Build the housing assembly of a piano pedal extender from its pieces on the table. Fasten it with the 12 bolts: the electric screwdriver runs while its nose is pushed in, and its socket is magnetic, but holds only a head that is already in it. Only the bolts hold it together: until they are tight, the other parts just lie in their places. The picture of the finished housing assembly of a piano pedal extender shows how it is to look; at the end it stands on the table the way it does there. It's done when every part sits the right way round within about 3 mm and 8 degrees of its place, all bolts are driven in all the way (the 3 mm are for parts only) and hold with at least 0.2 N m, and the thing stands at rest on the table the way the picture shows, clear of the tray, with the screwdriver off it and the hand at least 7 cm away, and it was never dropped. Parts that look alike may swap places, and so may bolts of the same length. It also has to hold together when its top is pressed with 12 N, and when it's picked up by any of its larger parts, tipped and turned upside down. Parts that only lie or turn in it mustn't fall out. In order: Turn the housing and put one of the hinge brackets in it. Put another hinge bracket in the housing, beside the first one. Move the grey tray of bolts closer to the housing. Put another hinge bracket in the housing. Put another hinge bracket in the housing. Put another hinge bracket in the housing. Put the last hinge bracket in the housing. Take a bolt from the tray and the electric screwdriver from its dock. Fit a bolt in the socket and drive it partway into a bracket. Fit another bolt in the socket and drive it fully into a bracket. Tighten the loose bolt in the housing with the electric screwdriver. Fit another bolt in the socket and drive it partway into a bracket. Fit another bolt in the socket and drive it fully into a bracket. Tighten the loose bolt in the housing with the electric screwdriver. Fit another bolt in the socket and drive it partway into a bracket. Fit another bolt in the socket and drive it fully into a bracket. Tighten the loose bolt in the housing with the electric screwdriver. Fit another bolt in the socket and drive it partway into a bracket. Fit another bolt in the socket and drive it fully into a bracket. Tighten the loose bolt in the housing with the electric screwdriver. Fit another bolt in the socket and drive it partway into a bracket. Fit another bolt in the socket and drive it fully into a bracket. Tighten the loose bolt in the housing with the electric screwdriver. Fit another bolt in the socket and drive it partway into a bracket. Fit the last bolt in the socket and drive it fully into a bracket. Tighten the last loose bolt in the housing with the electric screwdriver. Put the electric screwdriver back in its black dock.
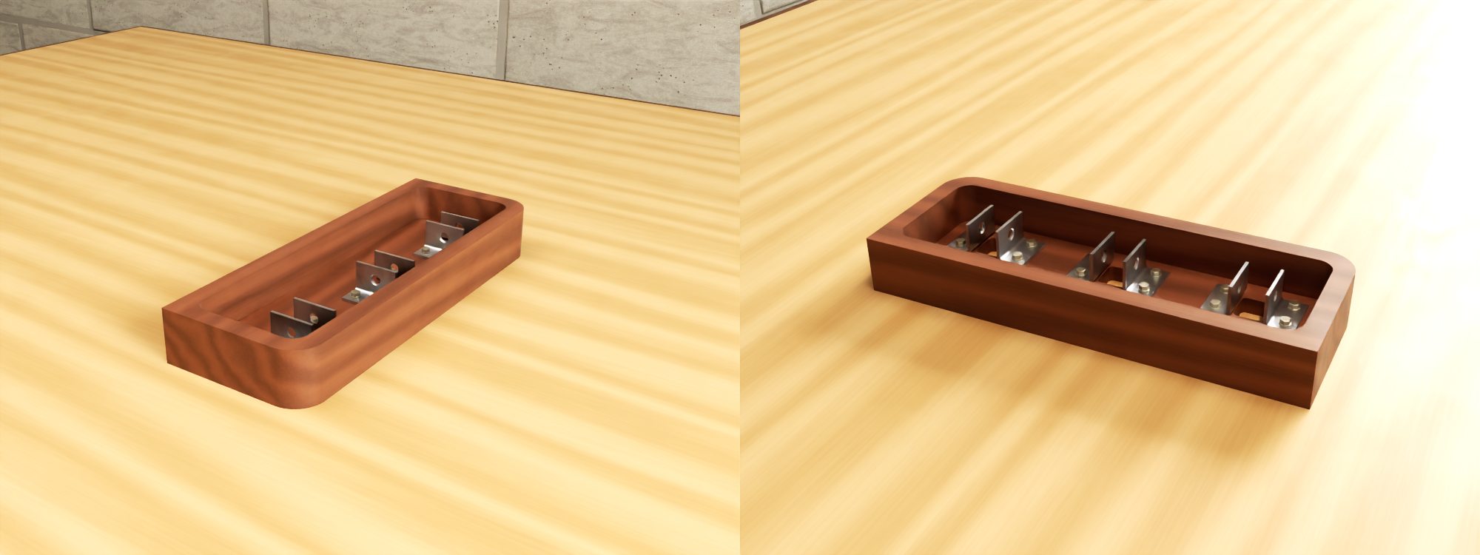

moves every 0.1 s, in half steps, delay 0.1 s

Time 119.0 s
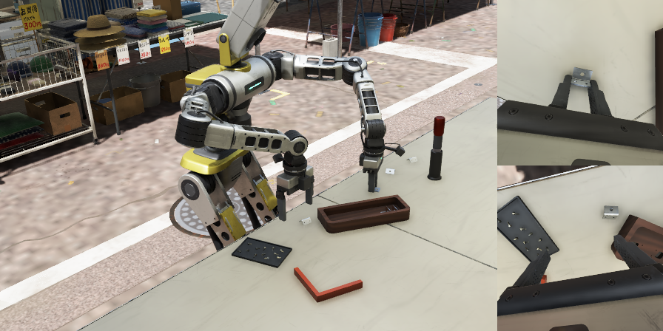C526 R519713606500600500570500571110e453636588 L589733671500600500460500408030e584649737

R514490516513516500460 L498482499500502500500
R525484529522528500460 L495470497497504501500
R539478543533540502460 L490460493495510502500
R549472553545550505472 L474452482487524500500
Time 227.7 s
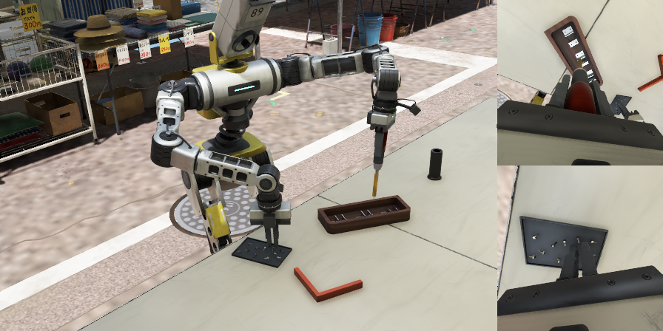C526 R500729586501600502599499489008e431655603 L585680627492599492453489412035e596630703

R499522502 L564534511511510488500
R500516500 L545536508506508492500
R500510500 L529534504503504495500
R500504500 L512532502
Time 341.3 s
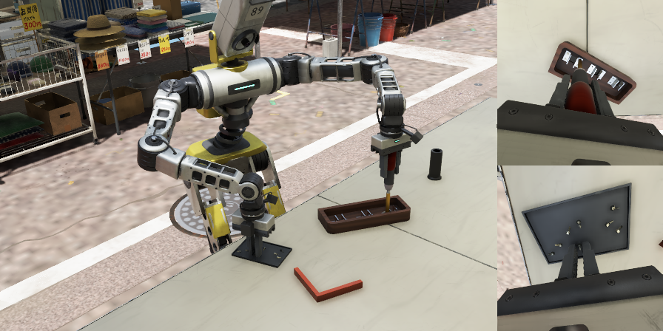C526 R487733582500600500587500451011e421658604 L590695622500600500411500454034e593636694

R500504500
hold
hold
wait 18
R500500500500500500497
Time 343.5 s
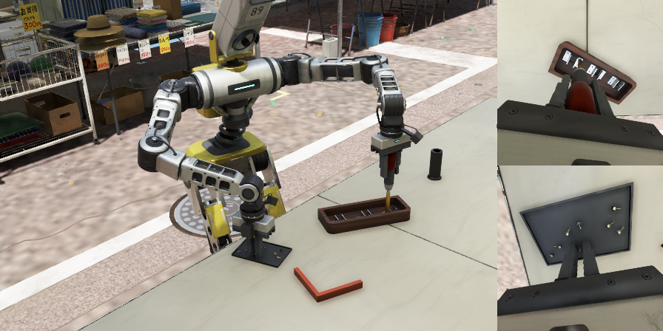C526 R487733582500600500587500451011e422658604 L590695622500600500411500454034e593636694

R500500500500500500507
R500500500500500500507
R500500500500500500507
hold
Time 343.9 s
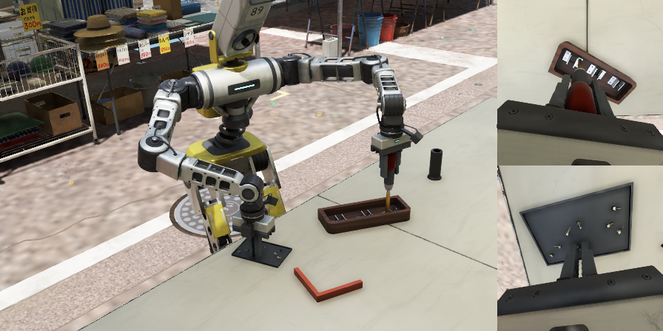C526 R487733582500600500587500451007e422658604 L590695622500600500411500454034e593636694

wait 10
R504500502
R505500503500500500515
R504500502500500500504
hold
R497498501500500500497
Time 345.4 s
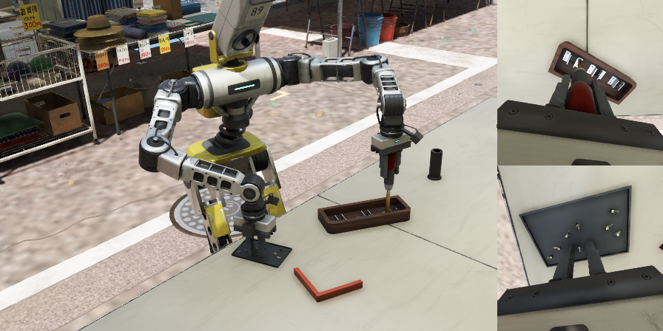C526 R488733582500600500587500451022e422658604 L590695622500600500411500454034e593636694

hold
R500500500
hold
R500500500500500500497
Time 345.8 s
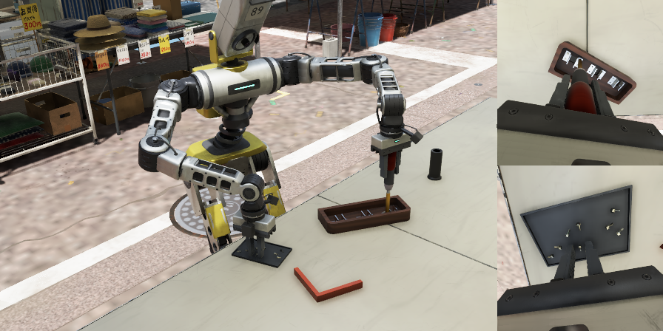C526 R488733582500600500587500451019e422658604 L590695622500600500411500454034e593636694

hold
R500500500500500500497
hold
hold
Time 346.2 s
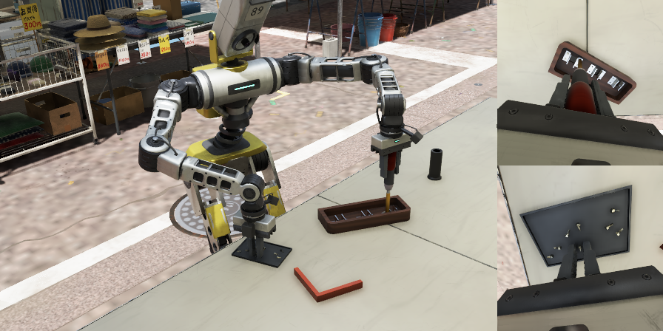C526 R488733582500600500587500451013e422658604 L590695622500600500411500454034e593636694

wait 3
R500500500500500500503
R498500499
R497500496500500500497
R495500493
R494500490
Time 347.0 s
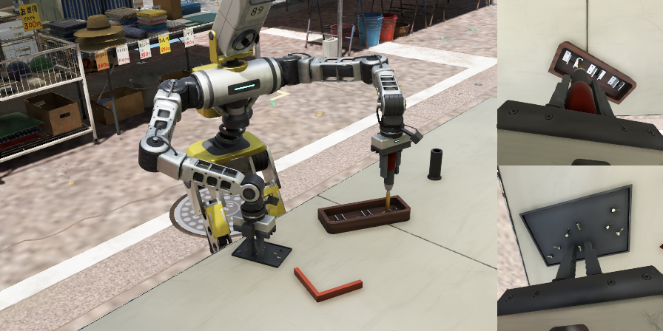C526 R488733582500600500587500451011e422658604 L590695622500600500411500454034e593636694

R493502492
hold
hold
hold
